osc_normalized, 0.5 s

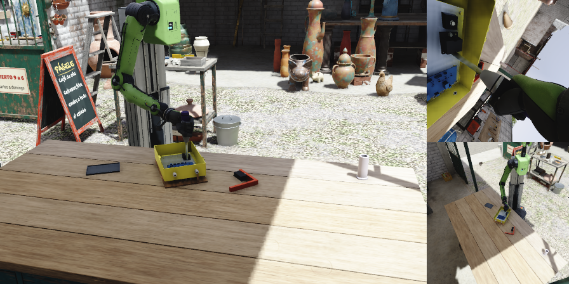R 541 -368 948, 77 -63 -13, 61 78 -16, 0, tips 36 65 102, 20 36 71, 5 35 70, -9 30 66. Base. Camera 1752 -1646 1590, -60 71 -37, 77 63 -3

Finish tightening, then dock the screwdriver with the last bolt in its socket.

[-0.001, 0.001, -0.018, 0.002, 0.002, -0.004, 1.00, 0.000, 0.000, 0.000, 0.000, 0.000, 0.000, 0.007, 0.000, 0.000, 0.000, 0.000, 0.000, 0.000, 0.000, 0.000]
